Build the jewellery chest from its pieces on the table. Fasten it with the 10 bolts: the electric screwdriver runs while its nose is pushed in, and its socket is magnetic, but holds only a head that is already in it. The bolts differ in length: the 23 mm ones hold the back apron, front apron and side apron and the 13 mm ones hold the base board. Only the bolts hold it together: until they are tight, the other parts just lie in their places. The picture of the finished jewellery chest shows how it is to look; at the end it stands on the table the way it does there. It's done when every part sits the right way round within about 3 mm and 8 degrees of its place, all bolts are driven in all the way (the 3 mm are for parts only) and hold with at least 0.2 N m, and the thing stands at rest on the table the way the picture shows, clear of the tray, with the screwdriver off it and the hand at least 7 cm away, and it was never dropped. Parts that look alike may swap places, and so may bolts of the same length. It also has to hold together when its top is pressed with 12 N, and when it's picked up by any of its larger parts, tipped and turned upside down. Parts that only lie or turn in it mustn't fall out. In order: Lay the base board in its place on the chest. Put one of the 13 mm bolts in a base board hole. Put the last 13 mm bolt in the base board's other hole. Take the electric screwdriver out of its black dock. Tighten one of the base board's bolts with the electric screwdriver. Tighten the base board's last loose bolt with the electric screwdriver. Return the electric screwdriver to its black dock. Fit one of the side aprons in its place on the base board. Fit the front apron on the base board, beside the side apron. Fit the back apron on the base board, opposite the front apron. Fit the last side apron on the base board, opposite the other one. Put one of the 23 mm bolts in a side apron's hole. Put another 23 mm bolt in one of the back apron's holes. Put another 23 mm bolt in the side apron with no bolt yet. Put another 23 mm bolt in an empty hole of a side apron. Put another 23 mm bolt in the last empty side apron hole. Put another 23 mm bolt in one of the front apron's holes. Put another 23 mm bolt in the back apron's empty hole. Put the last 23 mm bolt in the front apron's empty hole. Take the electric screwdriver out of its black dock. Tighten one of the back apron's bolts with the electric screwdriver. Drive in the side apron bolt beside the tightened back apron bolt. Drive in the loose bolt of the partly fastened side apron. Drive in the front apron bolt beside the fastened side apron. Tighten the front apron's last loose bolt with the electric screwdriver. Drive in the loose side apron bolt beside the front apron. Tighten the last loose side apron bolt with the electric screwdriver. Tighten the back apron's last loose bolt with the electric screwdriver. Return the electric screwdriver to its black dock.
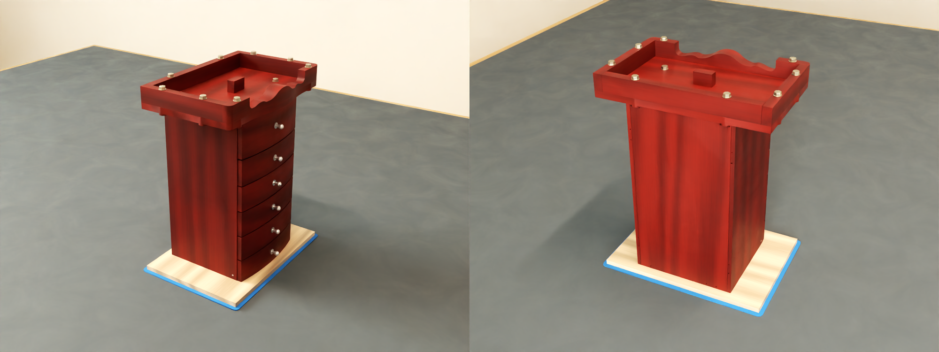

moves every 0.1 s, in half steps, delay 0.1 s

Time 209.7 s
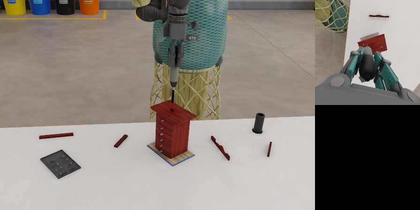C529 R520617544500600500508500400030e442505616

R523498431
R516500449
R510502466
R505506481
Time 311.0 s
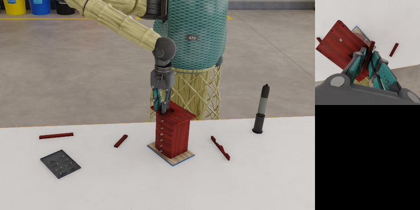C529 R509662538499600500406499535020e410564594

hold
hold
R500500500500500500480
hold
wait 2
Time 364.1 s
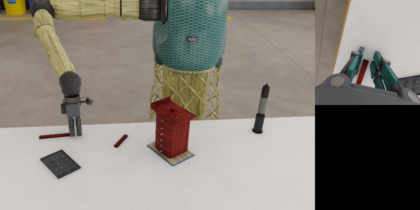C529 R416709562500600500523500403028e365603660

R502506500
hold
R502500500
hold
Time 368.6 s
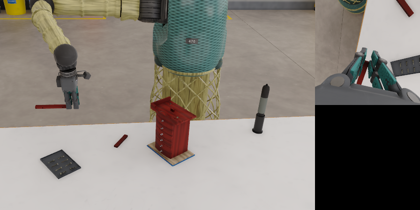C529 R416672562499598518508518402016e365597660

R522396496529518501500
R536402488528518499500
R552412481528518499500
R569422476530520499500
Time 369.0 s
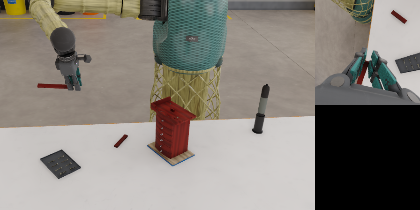C529 R421650561502593537495537407016e368589650

R584438471530520497500e546444413
R596456467528518497500e558424411
R600468467526518496500e564418412
R602480466525520494500
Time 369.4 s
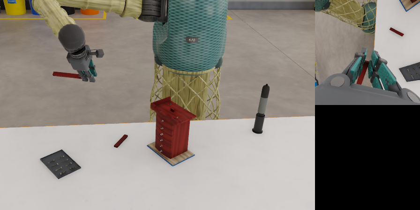C529 R439639555510583555484556419016e378577632

R601490464525520494500
R601500462525520492500
R601500462525520490500
R604498466525520490500
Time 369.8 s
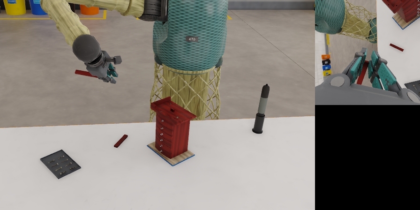C529 R461637547523570567477571433016e391569614

R604498466525520490500e552520434
R604498466524520488500
R603500464524520486500
R603498464522520486500
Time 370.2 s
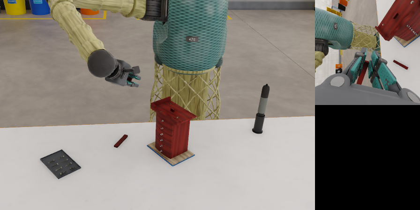C529 R483636539537555575475583451016e403571599

R604500466522520486500e545534452
R604500468522522484500
R602502466524522484500
R601504462522522484500
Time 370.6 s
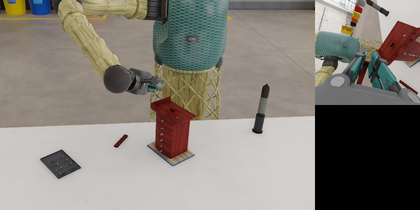C529 R505636532553538576478592469016e414577588

R603506462521520482500e544550460
R603510464521520480500
R601520464519522481500
R592536468517522481500
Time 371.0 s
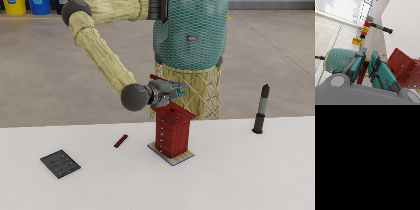C529 R526637524566519572487598486016e425586579

R578556472517520483500
R553572479514516485500
R525584490510512488500
R504580499505508493500e502566500
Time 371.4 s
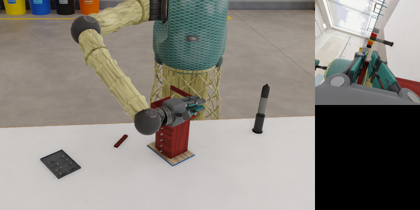C529 R541649518576503565497600498016e433600573

R498566502502504498500
R500548500500502500500
R502532500
R502520502
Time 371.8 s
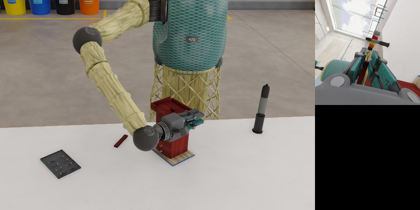C529 R541662518578500563500600500016e434611572

hold
hold
R500500500
hold
hold
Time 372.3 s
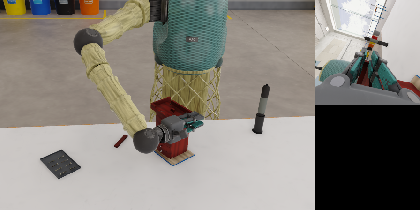C529 R541664518578500563500600500016e435612572

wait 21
R502500502
R502502502
R502504502502502498500
hold
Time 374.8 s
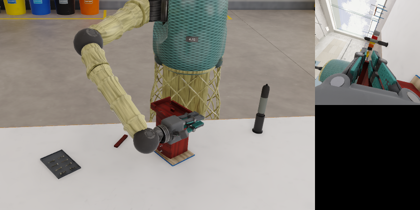C529 R541664518578500563500600500016e435612572

R500502500500500500500
R500502500
hold
R500502500
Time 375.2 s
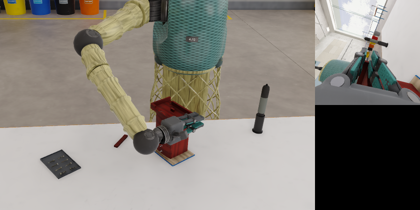C529 R541665518578500563500600500016e435613572

R500502500
hold
hold
hold
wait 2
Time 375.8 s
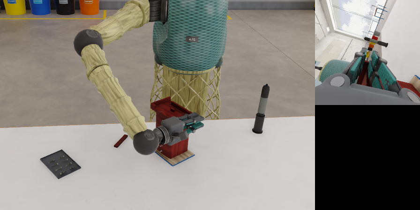C529 R541665518578500563500600500016e435613572

R500500500500500500514
R500500502500500500511
hold
hold
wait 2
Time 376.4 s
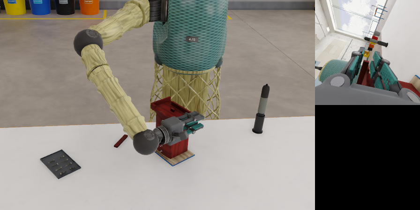C529 R541665518578500563500600500027e435613572

hold
hold
hold
hold
hold
hold
hold
hold
hold
hold
R502500500
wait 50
R498498498498500502500
R488494490495500507500
R481488485490500512493
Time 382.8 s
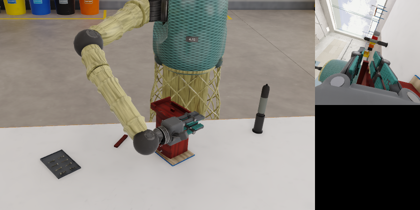C529 R541665518578500563500600500027e435613572

R484478489483500519500
R491472495480500526500
R497470496476500528500
R500470500477500530500
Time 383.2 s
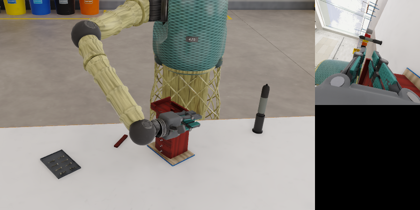C529 R537662516577517561487599489020e433602573

R498470502477500530500
R497470505476500528500
R496472511476500528500
R495476517477500530500
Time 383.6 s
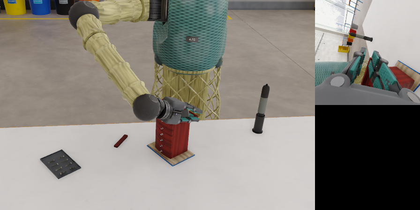C529 R537655516571543556466590473020e432584575

R495480521477498530500
R494486525477498530500e502420522
R495492527477500530500
R493494528476500528500
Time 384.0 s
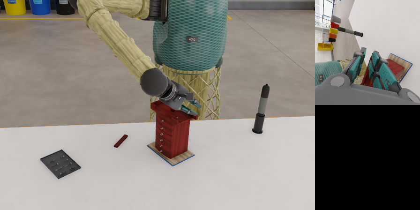C529 R536651521558566547448575459020e432566579

R493498530476500528500
R493498530477500530500
R493500530477498530500
R493500530477498530500
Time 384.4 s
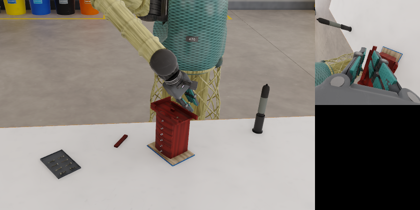C529 R534651527542584533434554448020e435549585

R493502530477500530500
R493502528476500528500
R493504528476500528500e568420529
R492508526479500530500
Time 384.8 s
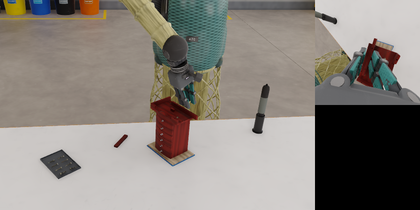C529 R532652533523596518425529440020e445530591

R495518517478500528500
R499524508482500523500
R499524504489498516500
R498520500495498509500
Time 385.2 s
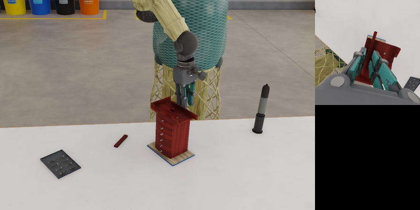C529 R531655537504600502422504438020e464516596

R498510498498500502500
R500502500
hold
hold
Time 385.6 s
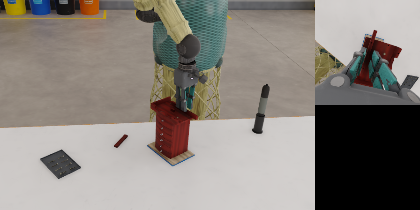C529 R531658537500600500422500437020e469515595

hold
hold
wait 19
R502502500
R502506500
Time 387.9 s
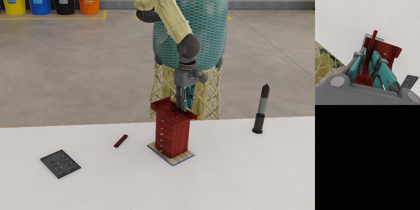C529 R531658537500600500422500437020e469515595

R500510502
R500510502
R500508500
R500508500
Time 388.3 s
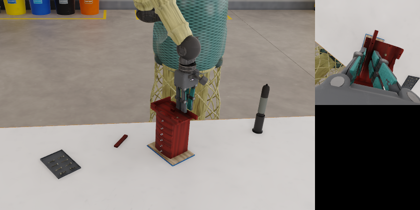C529 R531660537500600500422500437020e469516595

R500508500
R500508502
R500506502
Re500502498
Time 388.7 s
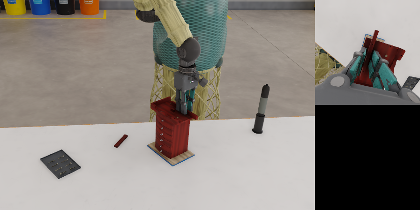C529 R531661537500600500422500437020e470517594

hold
hold
hold
R502498500498500502480
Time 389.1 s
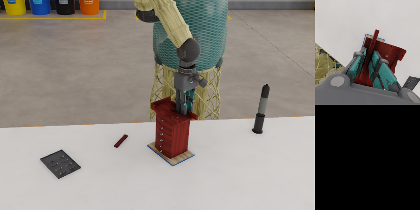C529 R531662537500600500422500437020e470517593

hold
R500500500500500500500
hold
hold
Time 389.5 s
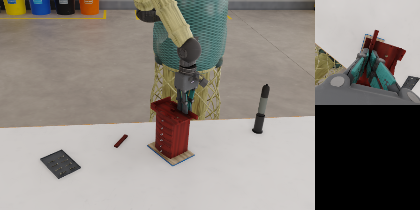C529 R531662537500600500422500437008e471517594

hold
hold
hold
hold
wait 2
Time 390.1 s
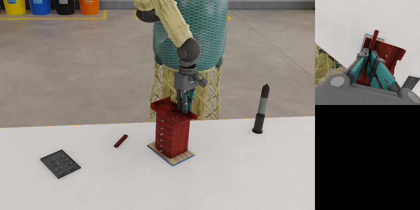C529 R531662537500600500422500437008e471517594

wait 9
R500496502
R501484504500496500500
R501478504500488500500
R499484504500476500500e470506503
R499494504500466500500
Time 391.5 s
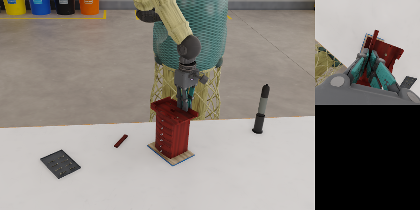C529 R531659538500600500426500432008e469516595

R498498502500462500500
R500496502500462500500
R503496504500462500500
R501498504500462500500
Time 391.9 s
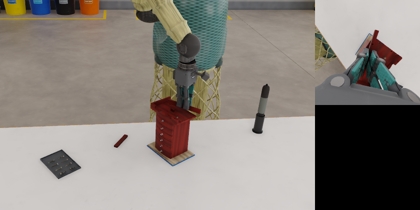C529 R531658538500600500448500414008e463518594

R500498502500464500500
R500496502500464500500e471518495
R501496504500462500500
R499498504500462500500
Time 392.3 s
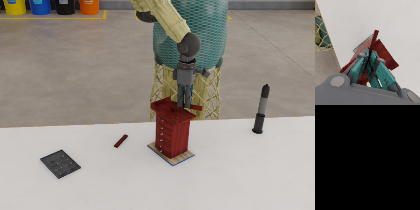C529 R531657539500600500474500403008e457521593

R499498504500464500500
R501496504500464500500
R500496502500462500500
R500498502500462500500e477520494
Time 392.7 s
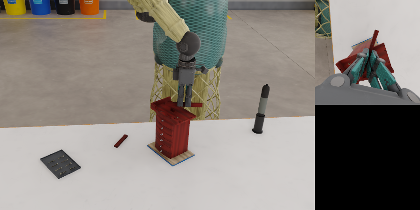C529 R530657540500600500502500400008e453524593

R501500504500462500500
R501498504500462500500
R501496504500464500500
R501498504500464500500
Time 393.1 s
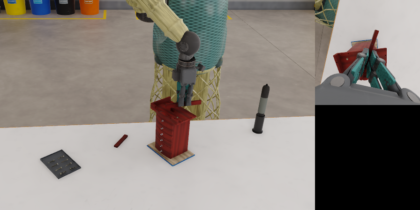C529 R530656540500600500530500405008e448528592

R498500502500462500500e479518495
R498498502500462500500
R501496504500464500500
R501498506500464500500
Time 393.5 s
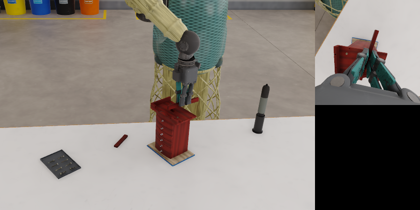C529 R530656541500600500556499417008e444531591

R501498504500462500500e481518497
R501498504500462500500
R499500504500462500500
R501500504500462500500
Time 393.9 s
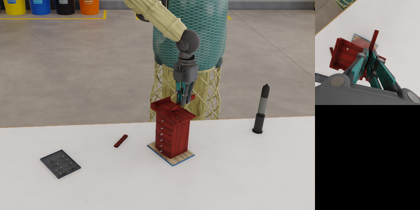C529 R530656542500600500577500436008e441534591

R501498504500464500500e484518499
R501498504500464500500
R499500504500462500500
R501498504500462500500
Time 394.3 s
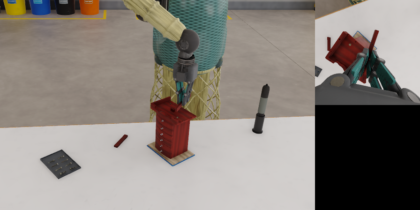C529 R530655542500600500592499460008e437537591

R501498504500464500500
R499500504500464500500e485518496
R498502502500462500500
R498502502500462500500
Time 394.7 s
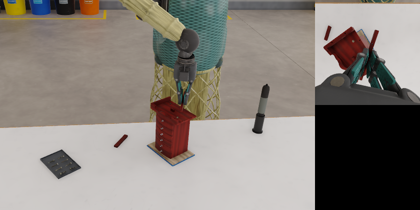C529 R530655543500600500599500487008e435540590

R501502504500462500500
R501502504500462500500
R500502502500464500500e489518496
R500502502500464500500
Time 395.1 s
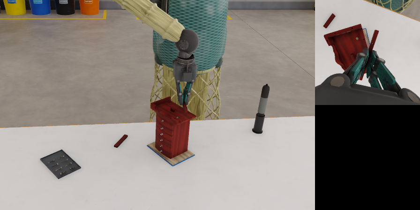C529 R529656544501600500599500516008e433543590

R500502502500462500500
R500502502500462500500
R500504502500464500500
R500506502500464500500e491518495
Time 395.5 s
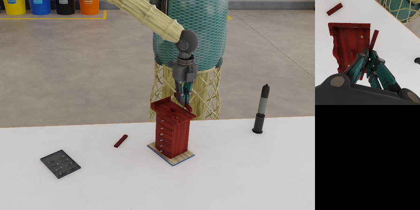C529 R529656544501600500590499543008e431546589

R500508502500464500500
R500510502500472500500
R500516502500486500500
R502516502
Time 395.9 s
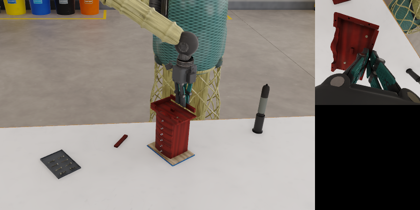C529 R529658544501600500578499562008e430549588

hold
R500502500
hold
hold
